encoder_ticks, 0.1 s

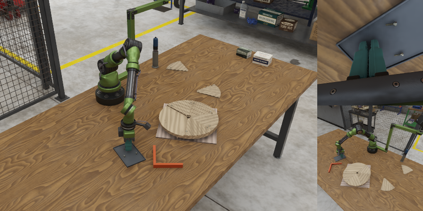R joints 6 47 -35 93 14 59 61, 396 -247 16, -2 -3 -100, 78 -63 0, 7. Camera 1272 -1065 1079, -53 63 -57, 76 65 2
2119,2582,1648,3106,2205,2716,2743,7

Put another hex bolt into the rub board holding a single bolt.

2117,2578,1646,3106,2202,2719,2743,4
